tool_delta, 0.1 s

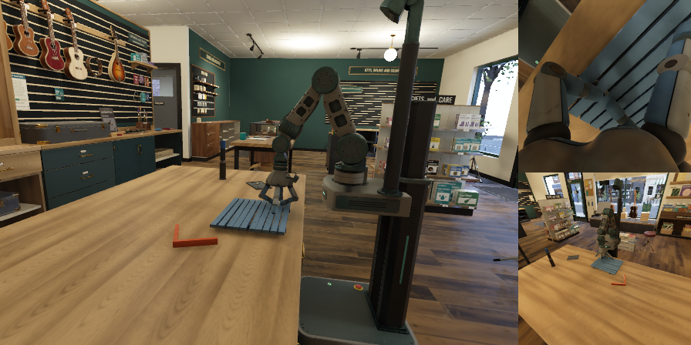R 89 379 1067, -2 99 -12, -98 0 18, 14, tips 0 -17 127, 123 0 139, 0 16 127, -125 0 137. Base. Camera 398, 1 21 98, 100 -4 0

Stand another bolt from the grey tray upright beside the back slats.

R497501479500492500501t500500500i500500500m500500500r500500501 B500500500
